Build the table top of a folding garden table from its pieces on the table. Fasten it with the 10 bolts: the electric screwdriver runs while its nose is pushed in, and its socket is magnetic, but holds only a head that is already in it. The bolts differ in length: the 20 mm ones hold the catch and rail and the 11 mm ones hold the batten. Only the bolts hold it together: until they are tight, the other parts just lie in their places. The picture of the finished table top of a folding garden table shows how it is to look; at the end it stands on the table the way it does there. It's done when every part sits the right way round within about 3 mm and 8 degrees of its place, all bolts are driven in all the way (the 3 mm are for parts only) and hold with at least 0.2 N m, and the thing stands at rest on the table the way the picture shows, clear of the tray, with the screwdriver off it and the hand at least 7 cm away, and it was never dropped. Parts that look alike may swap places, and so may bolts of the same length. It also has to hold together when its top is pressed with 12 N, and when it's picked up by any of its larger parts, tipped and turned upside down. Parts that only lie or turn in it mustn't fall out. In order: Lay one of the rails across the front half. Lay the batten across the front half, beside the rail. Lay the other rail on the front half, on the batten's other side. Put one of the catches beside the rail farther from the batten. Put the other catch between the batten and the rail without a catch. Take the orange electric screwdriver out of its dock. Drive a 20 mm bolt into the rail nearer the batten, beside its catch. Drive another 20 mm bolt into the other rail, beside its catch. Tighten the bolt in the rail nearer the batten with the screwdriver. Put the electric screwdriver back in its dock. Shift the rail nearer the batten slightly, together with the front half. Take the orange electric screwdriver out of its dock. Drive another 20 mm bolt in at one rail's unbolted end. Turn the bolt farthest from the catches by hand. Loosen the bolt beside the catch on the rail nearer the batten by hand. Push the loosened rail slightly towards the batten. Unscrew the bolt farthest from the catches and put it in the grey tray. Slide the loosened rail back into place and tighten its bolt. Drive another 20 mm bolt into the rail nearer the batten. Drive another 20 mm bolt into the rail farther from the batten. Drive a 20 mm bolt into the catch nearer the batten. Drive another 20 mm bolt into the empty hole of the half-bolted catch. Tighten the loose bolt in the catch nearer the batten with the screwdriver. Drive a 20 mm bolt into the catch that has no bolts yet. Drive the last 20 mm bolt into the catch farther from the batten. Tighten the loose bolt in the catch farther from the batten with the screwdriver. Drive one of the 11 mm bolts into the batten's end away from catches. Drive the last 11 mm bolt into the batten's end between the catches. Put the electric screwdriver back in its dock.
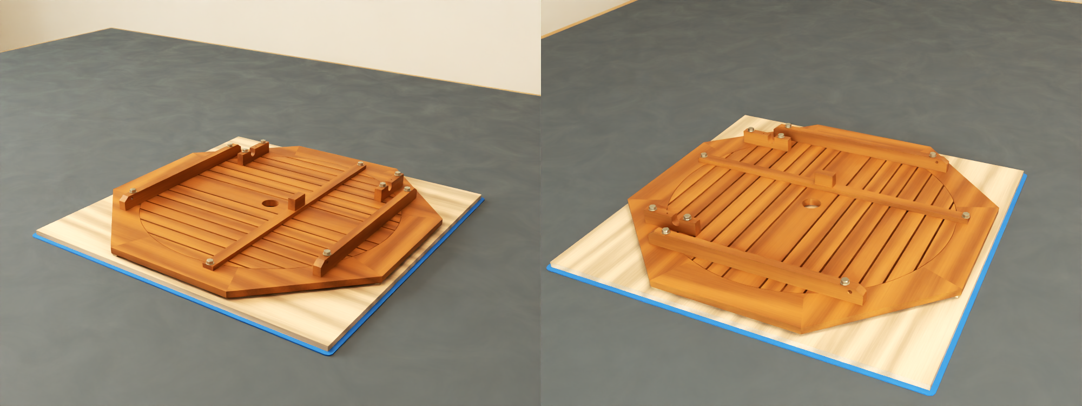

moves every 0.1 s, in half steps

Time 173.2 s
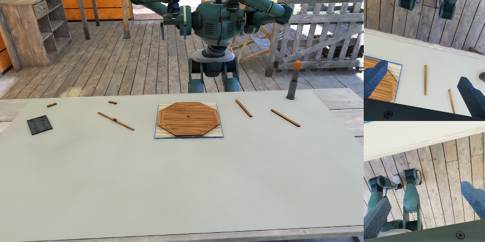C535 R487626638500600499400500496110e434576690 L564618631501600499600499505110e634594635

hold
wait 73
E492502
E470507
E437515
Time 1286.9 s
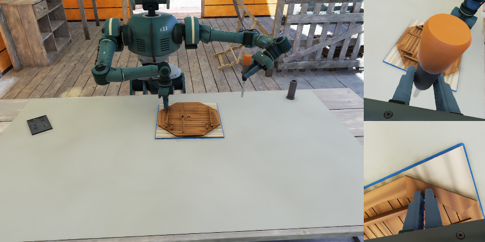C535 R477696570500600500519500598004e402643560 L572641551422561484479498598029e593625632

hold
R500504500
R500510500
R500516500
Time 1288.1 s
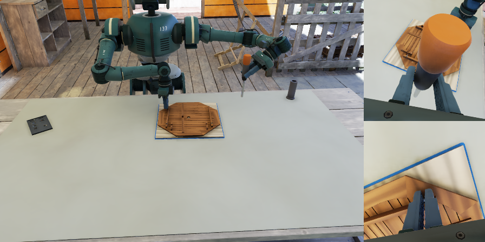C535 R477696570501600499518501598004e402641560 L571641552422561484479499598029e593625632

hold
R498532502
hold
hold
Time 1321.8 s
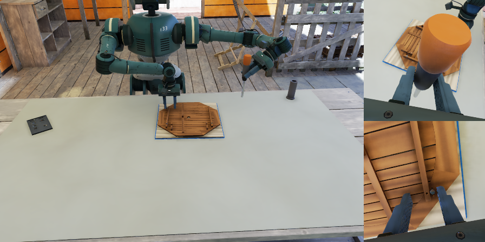C535 R482698570501600500400501499039e409628557 L572641551422561484479498598029e593624632

hold
hold
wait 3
R506500498
R512500499
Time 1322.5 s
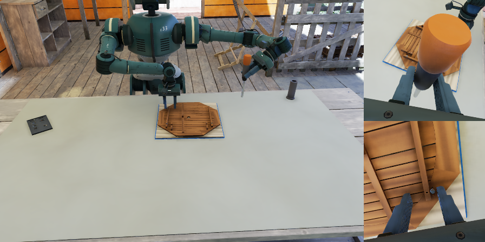C535 R482698570501600500400501499039e410628557 L572641551422561484479498598029e593624632

R510500500
hold
R506498494
R507498486
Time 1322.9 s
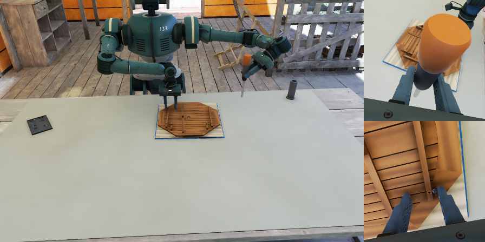C535 R482698570500600500400500499041e411628557 L571641551422561484479498598029e593624632

R507498480
R507498478
R507498484
hold
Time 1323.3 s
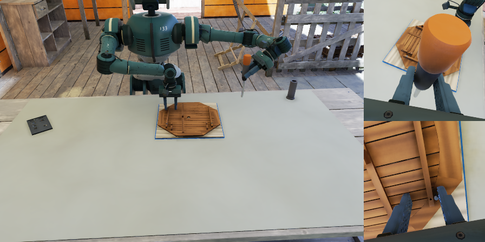C535 R482698567500600500400500499041e410628557 L571641551422561484479498598029e593624632

R500498496
R494498498
R494500504
R495500514
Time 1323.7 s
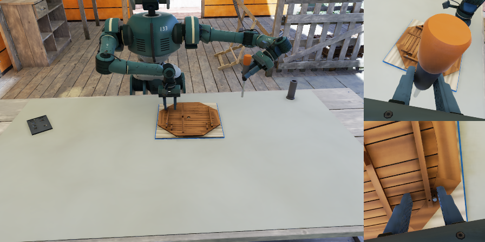C535 R482697567501600500400501499039e409628557 L572641551422561484479498598029e593624632

R499500518
R501500516
R506500510
R512500505
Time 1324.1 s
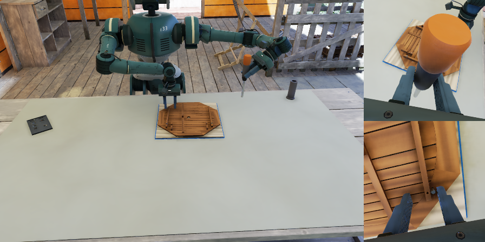C535 R482698570501600500400501499039e410628557 L572641551422561484479498598029e593624632

hold
R506500498
R506500492
R507500486
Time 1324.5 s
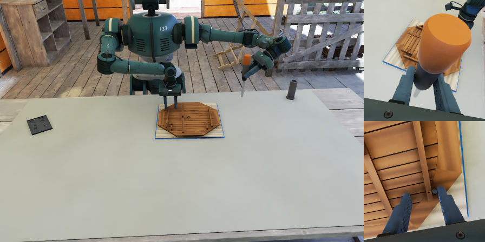C535 R482698570500600500400500500041e411628557 L571641551422561484479498598029e593624632

R507498480
R507498478
R507498484
hold
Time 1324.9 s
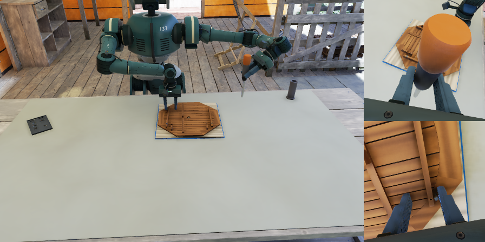C535 R482698567500600500400500499041e410628557 L571641551422561484479498598029e593624632

R500498496
R494498498
R494498506
R495500514
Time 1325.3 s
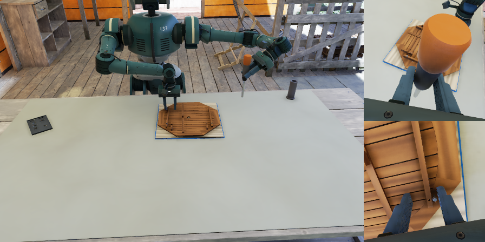C535 R482697567501600500400501499039e409628557 L572641551422561484479498598029e593624632

R499500516
R501500516
R506500510
R512500505
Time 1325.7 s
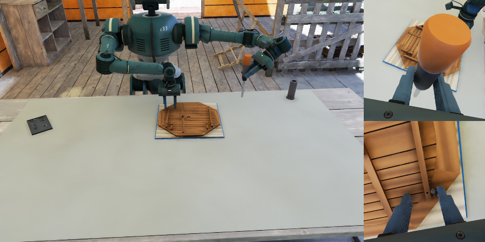C535 R482697570501600500400501499039e410628557 L572641551422561484479498598029e593624632

R510500500
hold
R506500494
R507500486
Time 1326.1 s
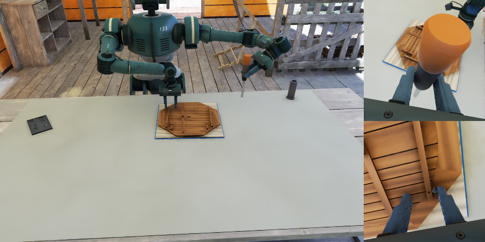C535 R482698570500600500400500500041e411628557 L571641551422561484479498598029e593624632

R507500480
R507498478
hold
R506498492
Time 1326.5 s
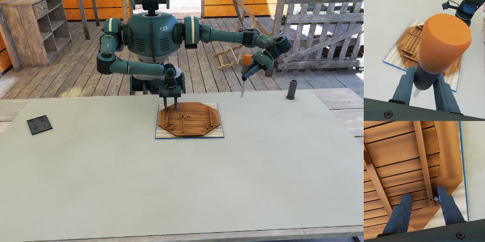C535 R482698567500600500400500499041e410628557 L571641551422561484479498598029e593624632

R500498496
R494498498
R494500506
R495500514
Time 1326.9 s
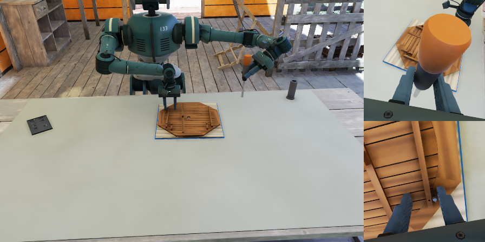C535 R482698567501600500400501499039e409628557 L572641551422561484479498598029e593624632

R499500516
R501500516
R508500510
R512500505
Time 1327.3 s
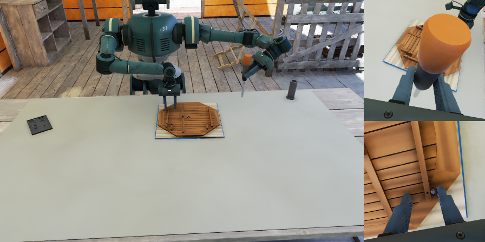C535 R482698570501600500400501499039e410628557 L572641551422561484479498598029e593624632

hold
R506500500
R506500494
R507500486
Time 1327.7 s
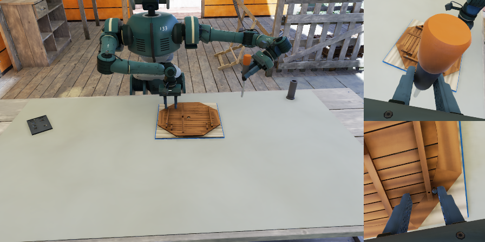C535 R482698570500600500400500499041e411628557 L571641551422561484479498598029e593624632

R507498480
R507498480
R507498486
hold
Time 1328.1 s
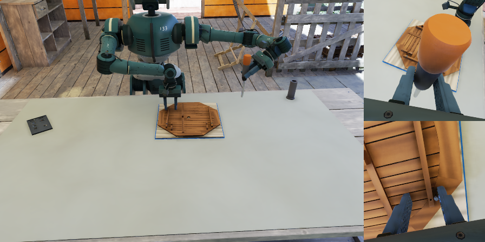C535 R482698567500600500400500499041e410628557 L571641551422561484479498598029e593624632

R500498496
R494498498
R494498506
R495500514
